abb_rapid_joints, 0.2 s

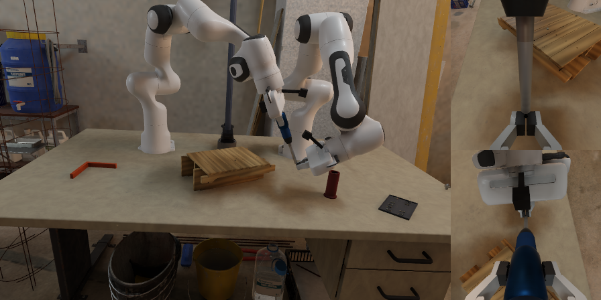R joints 33 19 16 107 14 35 -37, 508 168 289, 6 40 -91, 97 -25 -4, 37. L joints 13 21 -18 131 67 74 28, 521 248 132, -15 -84 -52, -98 17 0, 2. Camera 1473 -35 515, -94 2 -33, 0 100 5
T_ROB_R: MoveAbsJ [33.0,19.4,16.2,106.6,13.6,35.3,-37.5], vmax, fine, tool0;
T_ROB_R: g_MoveTo 36.9;
T_ROB_L: MoveAbsJ [13.3,21.3,-18.1,130.8,66.9,74.2,27.9], vmax, fine, tool0;
T_ROB_L: g_MoveTo 1.7;

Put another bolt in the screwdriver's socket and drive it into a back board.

T_ROB_R: MoveAbsJ [33.2,19.0,16.1,107.1,13.3,34.7,-37.1], vmax, fine, tool0;
T_ROB_R: g_MoveTo 26.9;
T_ROB_L: MoveAbsJ [13.4,21.0,-18.0,130.9,66.9,74.4,27.8], vmax, fine, tool0;
T_ROB_L: g_MoveTo 0.1;
